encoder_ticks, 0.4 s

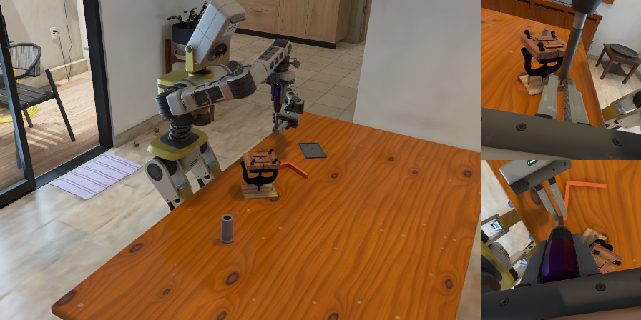R joints 113 -5 -78 81 -69 102 11, 337 105 316, 0 1 -100, 98 -19 0, 32. L joints 38 74 -58 120 -26 45 -93, 337 115 177, 0 -98 -18, -100 0 0, 10. Torso joints 346. Base. Camera 1055 -1539 993, -42 78 -47, 87 49 3
3329,1991,1155,2969,1265,3210,2177,32,2479,2887,1392,3413,1751,2562,992,10,346,0,0,2048

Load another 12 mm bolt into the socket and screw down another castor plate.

3330,1993,1156,2971,1266,3211,2177,22,2477,2889,1394,3411,1754,2566,988,12,346,0,0,2048
